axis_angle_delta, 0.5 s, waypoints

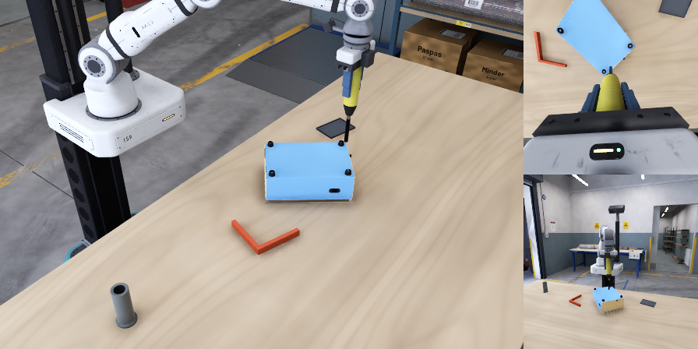R 685 316 332, -1 0 -100, -4 100 0, 38. Base. Camera 1318 -759 978, -53 60 -60, 75 66 0

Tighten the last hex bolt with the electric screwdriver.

position: 3.2 -3.1 -1.5; rotation: -0.52 -0.85 0.06 0.2; gripper: 2.8
base: 0.0 0.0 0.0
